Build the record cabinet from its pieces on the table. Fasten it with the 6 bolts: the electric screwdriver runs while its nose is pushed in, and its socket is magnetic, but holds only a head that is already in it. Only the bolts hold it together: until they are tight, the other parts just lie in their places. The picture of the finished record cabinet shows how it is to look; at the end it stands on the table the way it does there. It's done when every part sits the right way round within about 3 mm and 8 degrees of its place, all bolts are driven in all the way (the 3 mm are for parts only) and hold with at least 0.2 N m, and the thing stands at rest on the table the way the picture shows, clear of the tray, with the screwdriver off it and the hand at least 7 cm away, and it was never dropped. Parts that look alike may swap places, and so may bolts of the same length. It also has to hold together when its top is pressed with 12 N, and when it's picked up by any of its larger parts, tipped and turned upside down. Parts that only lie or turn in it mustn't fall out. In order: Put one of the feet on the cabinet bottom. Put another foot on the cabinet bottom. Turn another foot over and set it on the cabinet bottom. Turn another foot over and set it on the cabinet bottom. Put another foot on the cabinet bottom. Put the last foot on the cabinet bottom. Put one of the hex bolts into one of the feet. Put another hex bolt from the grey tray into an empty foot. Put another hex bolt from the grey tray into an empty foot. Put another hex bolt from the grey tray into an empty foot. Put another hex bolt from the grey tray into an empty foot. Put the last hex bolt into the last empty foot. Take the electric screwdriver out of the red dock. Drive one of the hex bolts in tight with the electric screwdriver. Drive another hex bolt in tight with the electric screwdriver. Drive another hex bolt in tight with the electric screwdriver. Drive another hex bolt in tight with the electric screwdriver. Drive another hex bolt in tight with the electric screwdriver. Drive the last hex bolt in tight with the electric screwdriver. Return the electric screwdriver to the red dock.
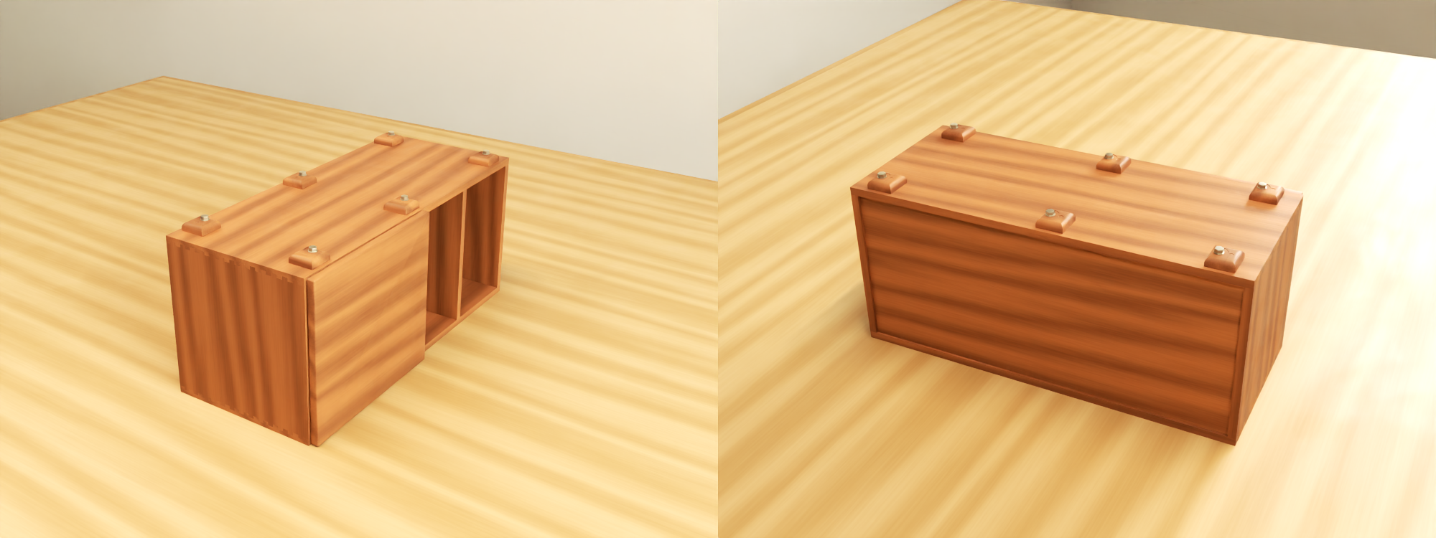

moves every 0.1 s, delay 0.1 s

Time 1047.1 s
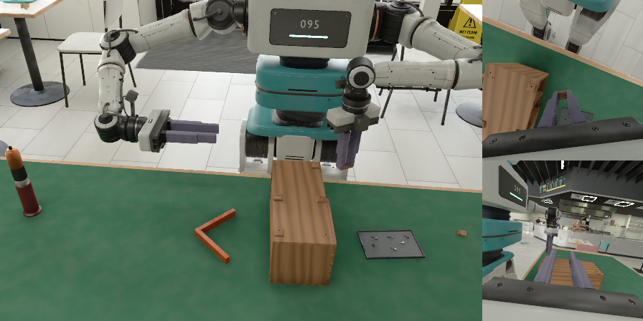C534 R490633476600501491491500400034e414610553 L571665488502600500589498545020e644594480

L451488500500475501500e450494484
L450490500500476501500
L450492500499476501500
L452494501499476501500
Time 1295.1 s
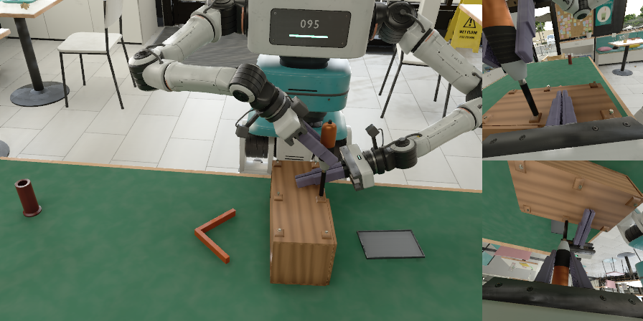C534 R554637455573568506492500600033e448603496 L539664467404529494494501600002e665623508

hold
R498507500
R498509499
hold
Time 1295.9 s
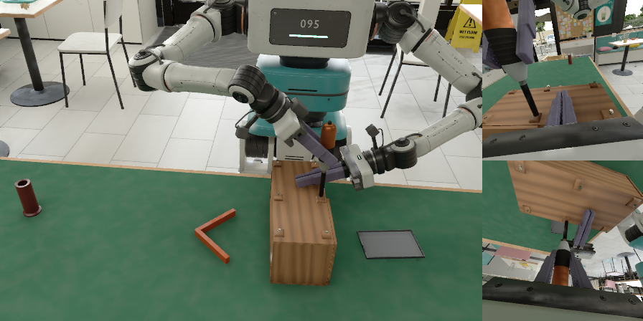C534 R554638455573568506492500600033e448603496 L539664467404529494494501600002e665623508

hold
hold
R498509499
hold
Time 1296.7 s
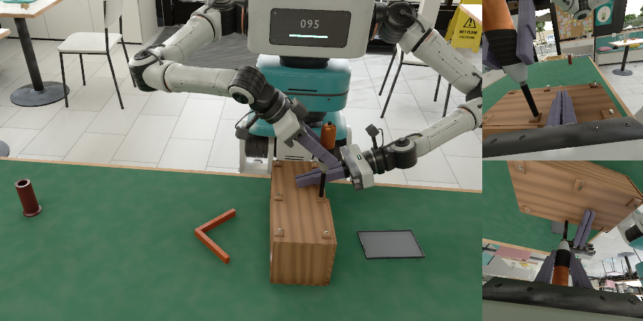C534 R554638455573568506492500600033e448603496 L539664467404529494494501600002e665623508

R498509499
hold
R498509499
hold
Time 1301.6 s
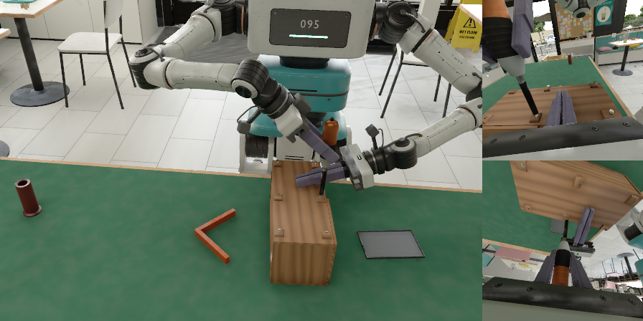C534 R555635455572569506492500600033e449601495 L539664467404529494494501600002e665623508

R497489500
R490487500
R482486501
R471488501
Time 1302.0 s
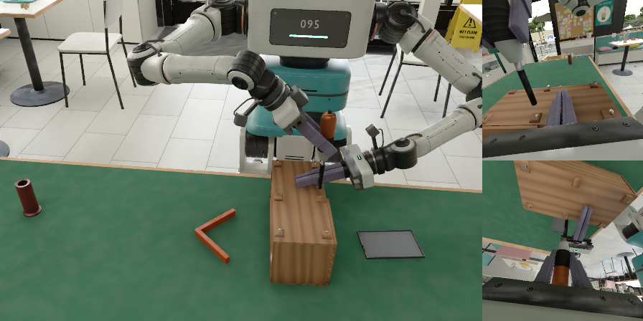C534 R552630455572569506492500600033e448599496 L539664467404529494494501600002e665623508

R464491502
R462497501
R465501501
R473506501
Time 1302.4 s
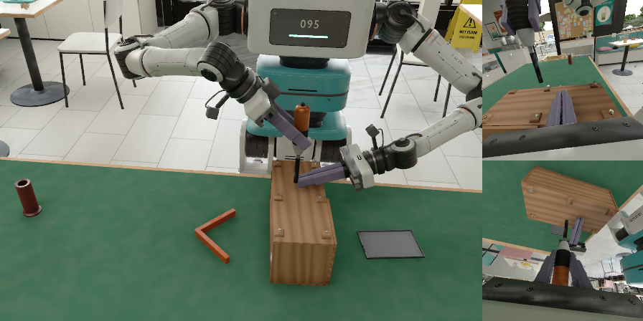C534 R537627455572569506492500600033e439598502 L539664467404529494494501600002e665623508

R482508501
R490509500
R494509499
R497509499
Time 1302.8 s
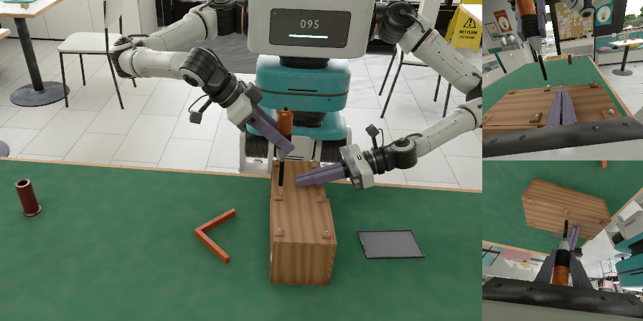C534 R530631456572569506492500600033e434599507 L539664467404529494494501600002e665623508

R499507499
hold
hold
hold
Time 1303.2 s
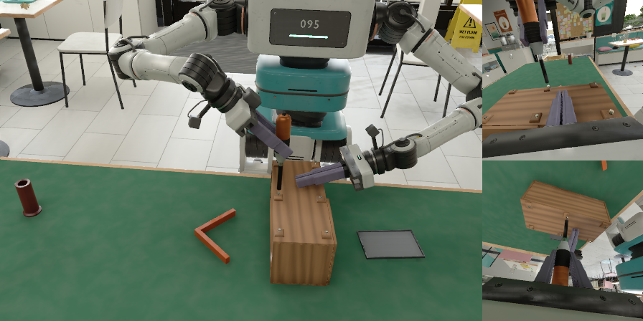C534 R529633456572569506492500600033e434601507 L539664467404529494494501600002e665623508

hold
hold
R500500500
hold
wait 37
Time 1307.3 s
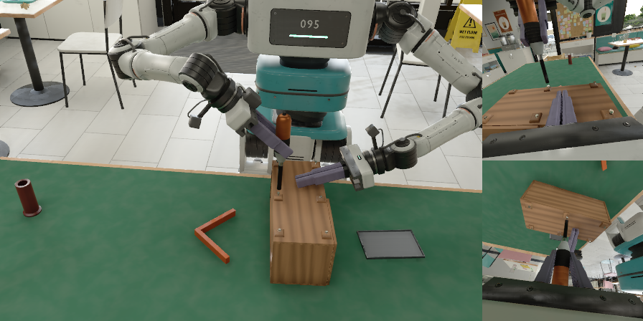C534 R529633456572569506492500600033e434601507 L539664467404529494494501600002e665623508

hold
hold
hold
hold
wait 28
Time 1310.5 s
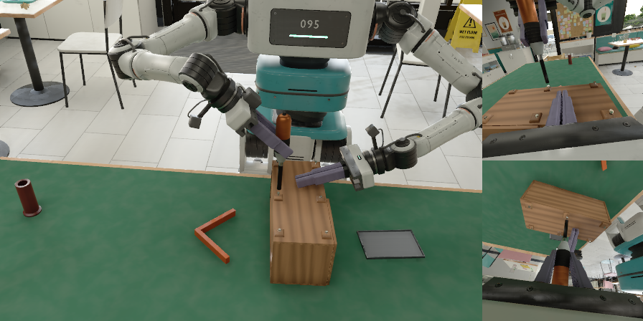C534 R529633456572569506492500600033e434601507 L539664467404529494494501600002e665623508

hold
hold
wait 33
R500501499
R500504500
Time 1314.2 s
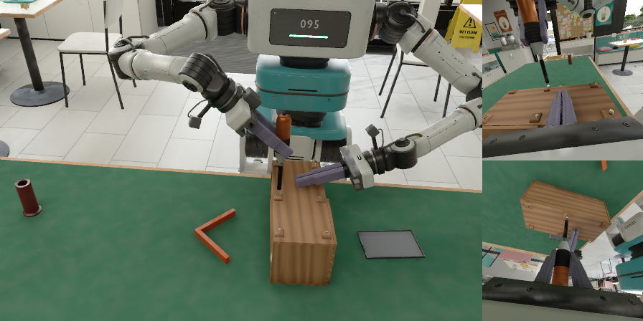C534 R529633456572569506492500600033e434601507 L539664467404529494494501600002e665623508

R499506500
R499504499
R500502498
R500501499
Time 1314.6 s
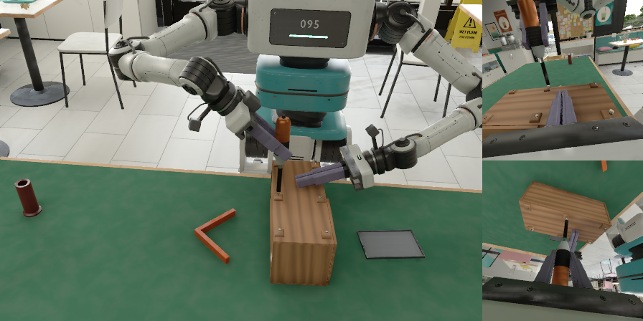C534 R529635456572569506492500600033e433601508 L539664467404529494494501600002e665623508

R500501499
R500502499
R500502499
R500502499
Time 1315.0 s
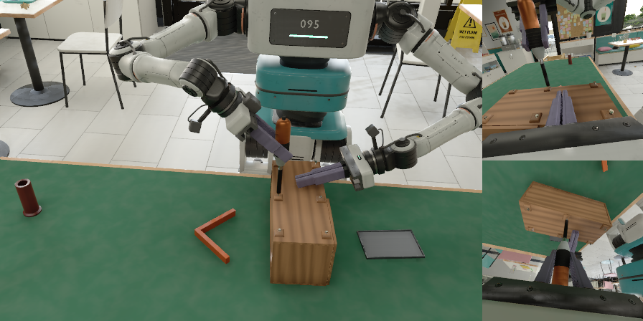C534 R529636456572569506492500600033e434602508 L539664467404529494494501600002e665623508

R499502499
R499503499
R499504499
R499505499
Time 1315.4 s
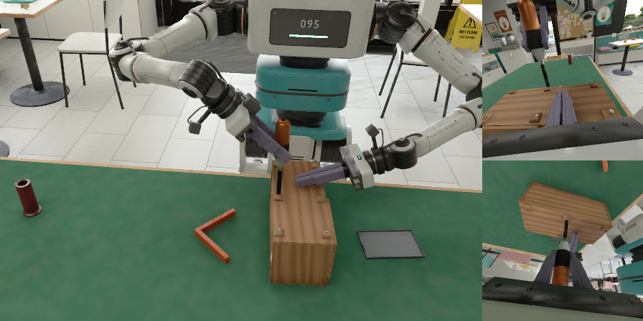C534 R529636456572569506492500600033e434602508 L539664467404529494494501600002e665623508

R499506499
R498507500
R498507500
R498507500
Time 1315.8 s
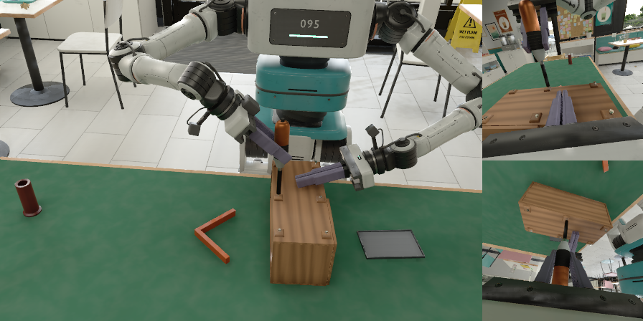C534 R529637456573568506492500600033e433602508 L539664467404529494494501600002e665623508

hold
hold
hold
R498506499
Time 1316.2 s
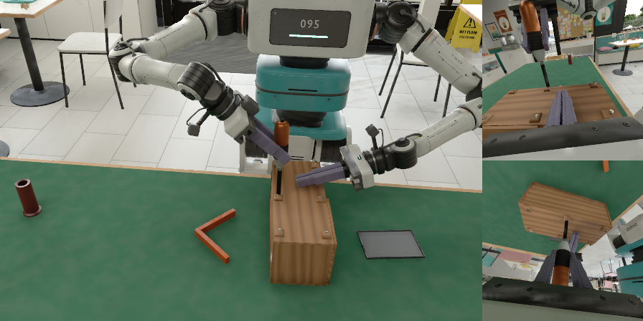C534 R529637456573568506492500600033e433603508 L539664467404529494494501600002e665623508

hold
hold
hold
hold
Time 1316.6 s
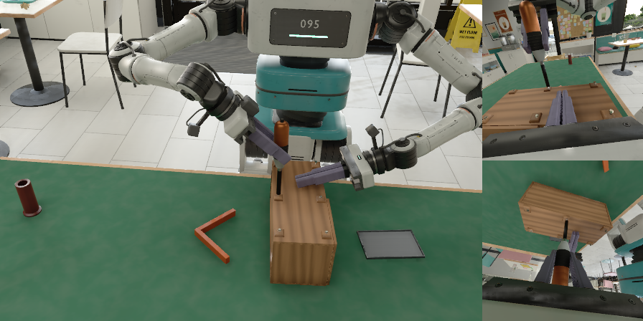C534 R529637456573568506492500600033e433603508 L539664467404529494494501600002e665623508

hold
hold
R498507499
R497509499
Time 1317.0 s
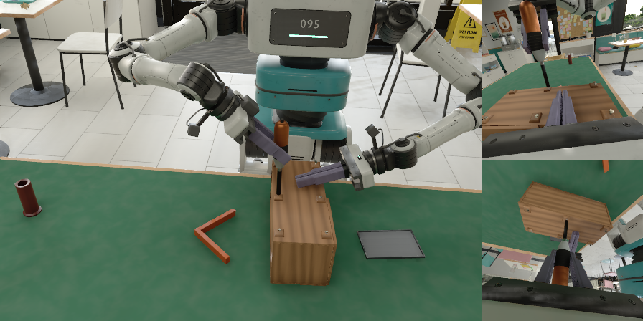C534 R529637456573568506492500600033e433603508 L539664467404529494494501600002e665623508

R497509499
R498508499
R498508499
hold
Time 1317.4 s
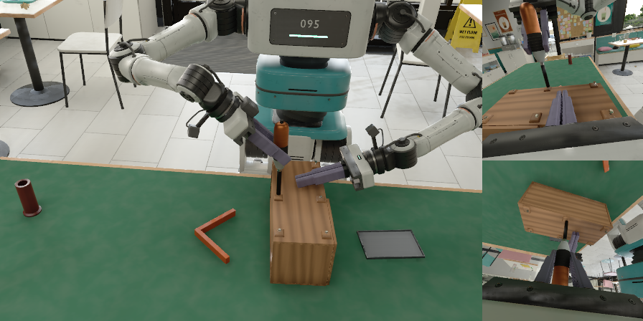C534 R529638456573568506492500600033e433603508 L539664467404529494494501600002e665623508

hold
R498508499
hold
hold
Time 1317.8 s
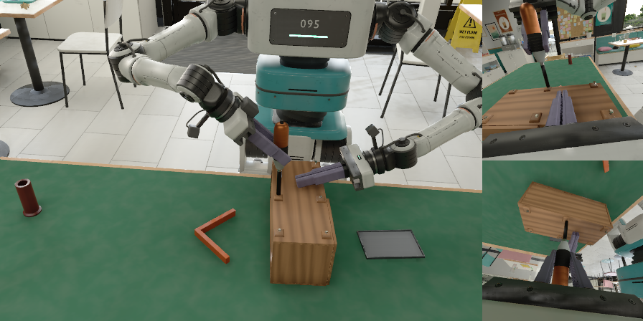C534 R529638456573568506492500600033e433603508 L539664467404529494494501600002e665623508

R498508499
hold
R498509499
hold
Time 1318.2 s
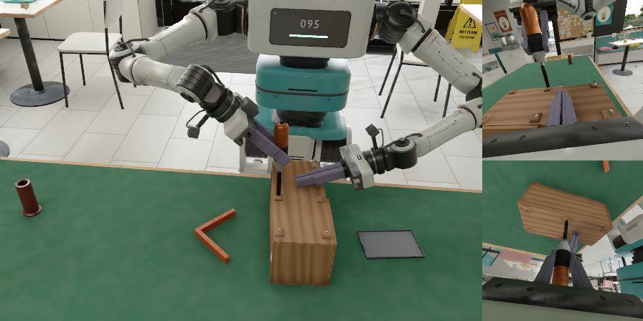C534 R529638456573568506492500600033e433603508 L539664467404529494494501600002e665623508

hold
R498509499
hold
R498510499
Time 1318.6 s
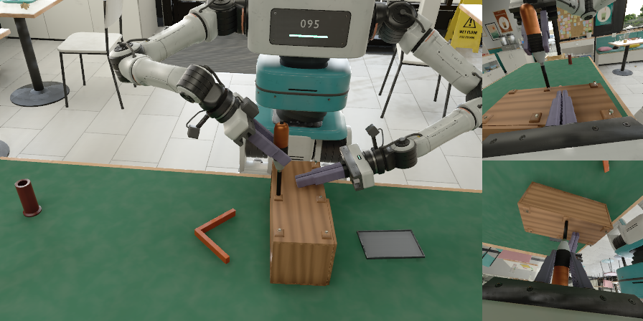C534 R529638456573568506492500600033e433603508 L539664467404529494494501600002e665623508

hold
hold
hold
hold
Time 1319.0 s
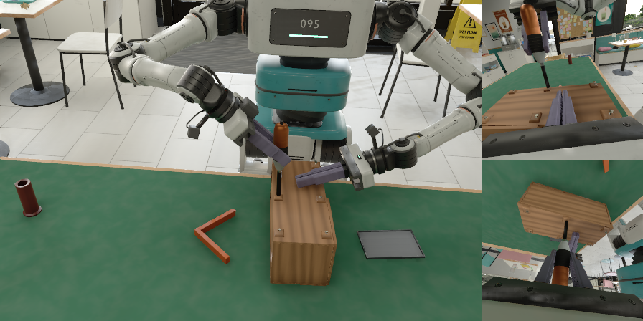C534 R529638456573568506492500600033e433603508 L539664467404529494494501600002e665623508

hold
R498510499
hold
R499510499
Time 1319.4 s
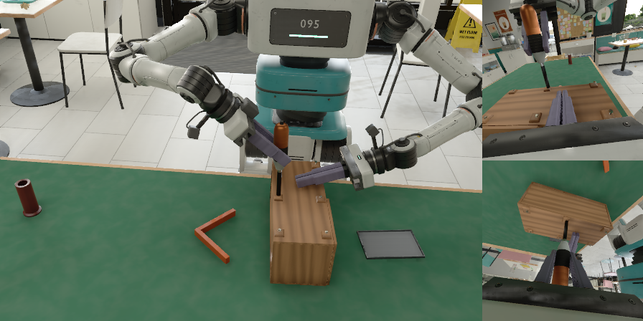C534 R529639456573568506492500600033e433603508 L539664467404529494494501600002e665623508

hold
hold
hold
hold
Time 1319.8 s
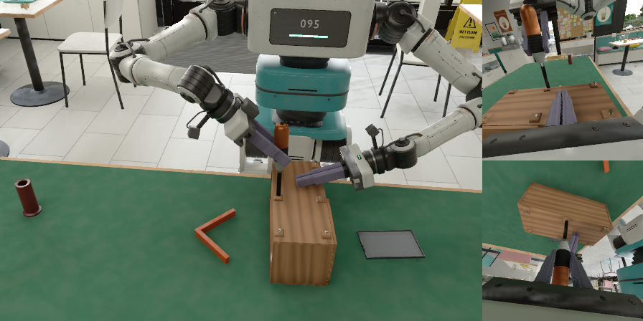C534 R529639456573568506492500600033e433603508 L539664467404529494494501600002e665623508

R498510499500501502500
hold
hold
hold
